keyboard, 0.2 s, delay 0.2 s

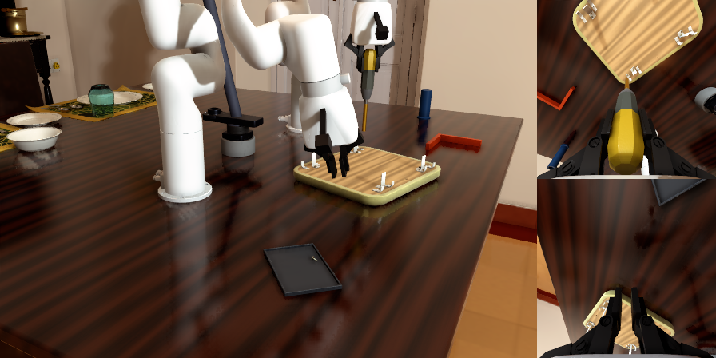R 135 321 932, 24 97 7, -95 22 24, 13. L 264 184 1355, 1 100 -1, -99 1 -11, 31. Camera 454, 0 35 93, 100 0 0

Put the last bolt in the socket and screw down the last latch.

R> a7 f4 s26 i2 e14 j3 L> x31
